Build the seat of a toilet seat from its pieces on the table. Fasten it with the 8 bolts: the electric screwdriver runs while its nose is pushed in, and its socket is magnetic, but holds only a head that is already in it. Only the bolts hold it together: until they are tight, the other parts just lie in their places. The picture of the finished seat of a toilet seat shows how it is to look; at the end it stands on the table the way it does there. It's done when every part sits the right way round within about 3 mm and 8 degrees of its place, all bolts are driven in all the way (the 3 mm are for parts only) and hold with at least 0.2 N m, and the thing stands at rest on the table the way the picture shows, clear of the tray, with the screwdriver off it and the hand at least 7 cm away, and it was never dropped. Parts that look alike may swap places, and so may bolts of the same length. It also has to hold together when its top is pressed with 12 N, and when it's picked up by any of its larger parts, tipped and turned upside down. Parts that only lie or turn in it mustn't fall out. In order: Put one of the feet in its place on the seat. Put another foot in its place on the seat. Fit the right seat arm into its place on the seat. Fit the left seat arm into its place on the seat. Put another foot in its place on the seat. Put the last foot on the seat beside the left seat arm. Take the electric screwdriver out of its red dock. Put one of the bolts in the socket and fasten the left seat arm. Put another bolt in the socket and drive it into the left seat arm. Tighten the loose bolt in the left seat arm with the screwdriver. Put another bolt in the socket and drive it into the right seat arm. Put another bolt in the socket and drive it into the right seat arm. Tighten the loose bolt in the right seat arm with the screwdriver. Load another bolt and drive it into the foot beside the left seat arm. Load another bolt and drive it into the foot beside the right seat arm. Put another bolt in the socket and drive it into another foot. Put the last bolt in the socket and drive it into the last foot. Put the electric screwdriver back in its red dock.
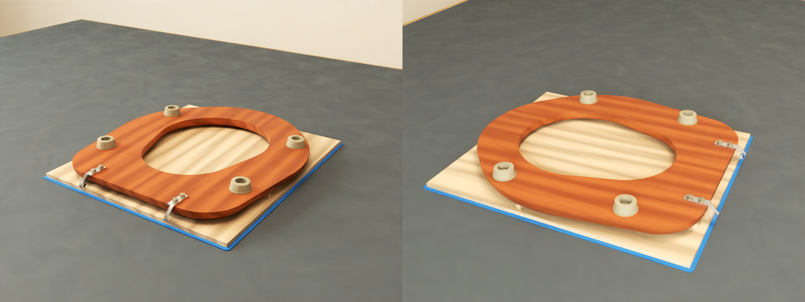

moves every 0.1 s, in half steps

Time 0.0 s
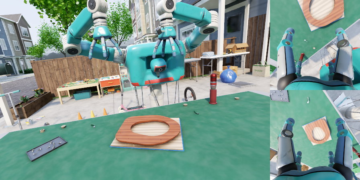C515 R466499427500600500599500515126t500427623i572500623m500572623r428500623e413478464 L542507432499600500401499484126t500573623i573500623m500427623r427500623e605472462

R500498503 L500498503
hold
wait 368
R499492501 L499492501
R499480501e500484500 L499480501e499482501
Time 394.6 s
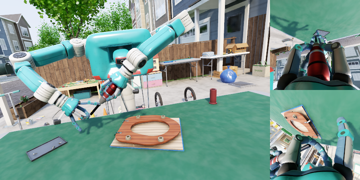C515 R439568406569571515478500598000t500495611i576500622m500505611r425500622e354495441 L463543405428570502535539415027t500523622i517500622m500483622r476500622e559473434

Lt499471482i468506476m496534475r541505467
L496498504500502500500t499471482i468506476m496534475r541505467
L494500503t499471482i468506476m496533475r541505467
L494500503t499471482i468506477m496533476r541505467
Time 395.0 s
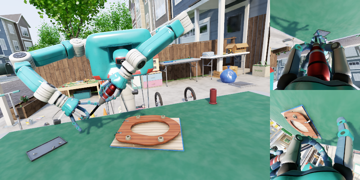C515 R439568406569571515478500598000t500495611i576500622m500505611r425500622e354495441 L462544406428570503534539415027t500523622i517500622m500483622r476500622e558474434

L496498504t499471482i468506477m496533476r541505467
L496498504t499471482i468506477m495533476r541505467
L496498504t499471482i468506476m495533475r541505467
L494500503t499471482i468506476m495533475r541505467
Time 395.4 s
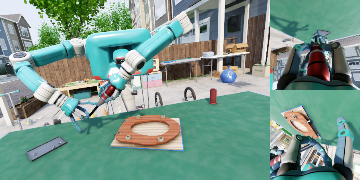C515 R439568406569571516478500598000t500495611i576500622m500505611r425500622e354495441 L462545406428570503534539415027t500523622i517500622m500483622r476500622e558474434

L494500503t499471482i468506477m495533476r541505467
Lt499471482i468506477m495533476r541505467
L496498502t499471482i468506477m495533476r541505467
Lt499471482i468506477m495533476r541505468
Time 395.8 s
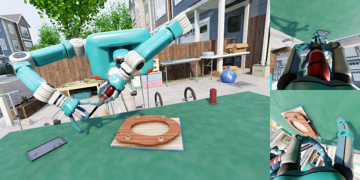C515 R438568406569571515478500598000t500495611i576500622m500506611r425500622e354495441 L461545406428570503534539415027t500523622i517500622m500483622r476500622e557475433

Lt499471482i468506477m495533476r541505467
Lt499471482i468506477m495533476r541505467
Lt499471482i468506477m495533476r541505467
Lt499471482i468507477m495533476r541505467
Lt499471482i468507477m495533476r541505467
Lt499471482i468507477m495533476r541505467
Lt499471482i468507477m495533476r541505467
Lt499471482i468507477m495533476r541505467
Lt499471482i468507477m495533476r541505467
Lt499471482i468507477m495533476r541505467
Lt499471482i468507477m495533476r541505467
Lt499471482i468507477m495533476r541505467
Lt499471482i468507477m495533476r541505467
Lt499471482i468507477m495533476r541505467
Rt500503498m500494495 Lt499471482i468507477m495533476r541505468
Rt500501500m500499499 Lt499471482i468507477m495533476r541505468
Rt500499500m500501500 Lt499471482i468507477m495533476r541505467
Rt500497500m500503500 Lt499471482i468507477m495533476r541505467
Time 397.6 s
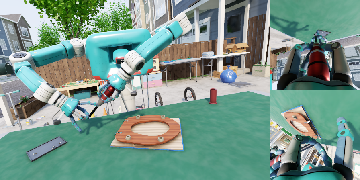C515 R438568406569571515478500598000t500495611i576500622m500507612r425500622e354495441 L461545406428570503534539415027t500523622i517500622m500483622r476500622e557475433

Rt500495500m500504500 Lt499471482i468507477m495533476r541505467
Rt500495500 Lt499471482i468507477m495533476r541505467
Rt500496500m500503500 Lt499471482i468507477m495533476r541505467
Lt499471482i468507477m495533476r541505467
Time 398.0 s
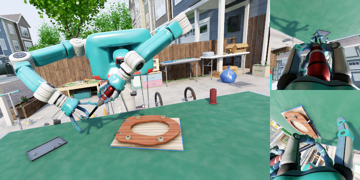C515 R439568406569571515478500598008t500490611i576500622m500511612r425500622e354495441 L461546406428570503534539415027t500523622i517500622m500483622r476500622e557475433

R499496501t500497500i507500497m500504499r493500497 L500494503t499471482i468507477m495533476r541505467
R493492502i512500494r488500494 L504490501t499471482i468507477m495533476r541505467
R484488502t500497500i514500491m500504500r488500493 L513484498499500499500t499471482i468507477m495533476r541505467
R479484502i512500492m500502500r489500493 L520478494494504497500t499471482i468507477m495533476r541505467
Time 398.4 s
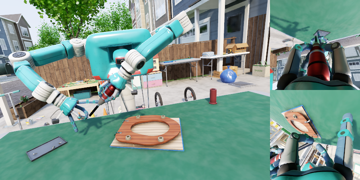C515 R437566406569571515478500598014t500486611i588500616m500514611r414500616e353494441 L462544405429570503534538414027t500523622i517500622m500483622r476500622e557474434

R475482501r491500493 L525476491487514496500t499471482i468507477m495533476r541505467
R477484501t500499500i506500495r492500494 L528476488476526491500t499471482i468507477m495533476r541505467
R483486501i504500497 L529476484466538484500t499471482i468507477m495533476r541505467
R492490503i503500497 L526480481457550479500t499471482i468507477m495533476r541505467
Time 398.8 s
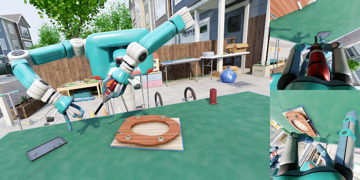C515 R433564406569571515478500598016t500485611i592500613m500515611r406500611e350492444 L468541403435576503519521404027t500523622i517500622m500483622r476500622e560470434

Ri503500497r497500498 L525488479453560477500t499471482i468507477m495533476r541505467
R499496501i504500497 L523494481453566477500t499471482i468507477m495533476r541505467
L522498479454570476500t499471482i468507477m495533476r541505467
L522502479458572474500t499471482i468507477m495533476r541505467
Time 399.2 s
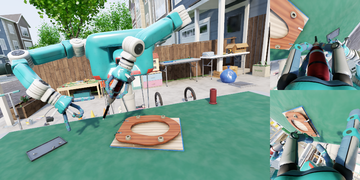C515 R432564406569571516478500598016t500485611i596500609m500515611r405500610e350492444 L474541397453588502464483408027t500523622i517500622m500483622r476500622e556468434

Rr498500498 L522506479464574474500t499471482i468507477m495533476r541505467e467498497
L521508478467576474500t499471482i468507477m495533476r541505467
L519510480469578474500t499471482i468507477m495533476r541505467
L516512480474580475500t499471481i468507477m495533475r541505467
